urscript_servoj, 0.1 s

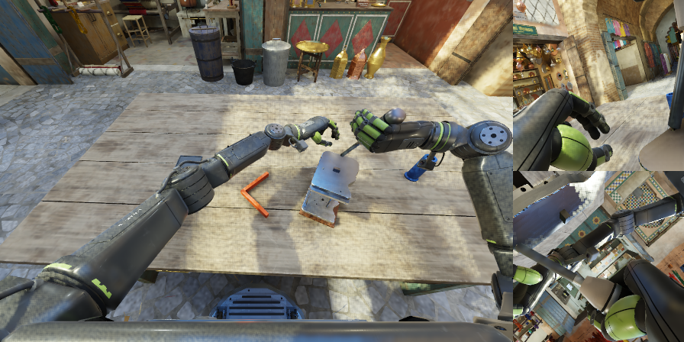R joints 19 53 3 104 126 -67 -155, 487 -252 288, 83 56 3, -54 81 -22, 0, tips 15 42 123, 21 49 124, 5 42 122, -12 47 122, -27 48 108. L joints 65 -9 -68 41 133 -23 -60, 588 -262 147, 6 -75 -66, -51 55 -66, 13, tips 15 -33 125, 24 -60 126, 6 -61 125, -10 -41 66, -21 -39 59. Torso joints 357. Base. Head 0 50. Camera 99 -2 561, 64 0 -77, 0 -100 0
servoj([0.3383, 0.9286, 0.0583, 1.8233, 2.1968, -1.1764, -2.7020]) # right
rq_move(255) # right
set_thumb([0.015, 0.042, 0.123]) # right
set_index([0.021, 0.049, 0.124]) # right
set_middle([0.005, 0.042, 0.122]) # right
set_ring([-0.012, 0.047, 0.122]) # right
set_little([-0.027, 0.048, 0.108]) # right
servoj([1.1312, -0.1636, -1.1921, 0.7188, 2.3278, -0.4012, -1.0467]) # left
rq_move(222) # left
set_thumb([0.015, -0.033, 0.125]) # left
set_index([0.024, -0.060, 0.126]) # left
set_middle([0.006, -0.061, 0.125]) # left
set_ring([-0.010, -0.041, 0.066]) # left
set_little([-0.021, -0.039, 0.059]) # left
set_torso([0.357])
set_base([0.000, 0.000, 0.0000])
set_head([0.0008, 0.8719])

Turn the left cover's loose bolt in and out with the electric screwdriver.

servoj([0.3415, 0.9305, 0.0453, 1.8194, 2.1885, -1.1778, -2.6919]) # right
set_thumb([0.020, 0.066, 0.112]) # right
set_index([0.019, 0.026, 0.111]) # right
set_middle([0.005, 0.040, 0.121]) # right
set_little([-0.027, 0.048, 0.109]) # right
servoj([1.1313, -0.1665, -1.1898, 0.7133, 2.3285, -0.4037, -1.0496]) # left
set_index([0.024, -0.061, 0.126]) # left
set_middle([0.007, -0.060, 0.126]) # left
set_little([-0.021, -0.040, 0.059]) # left
set_base([0.000, 0.000, -0.0001])
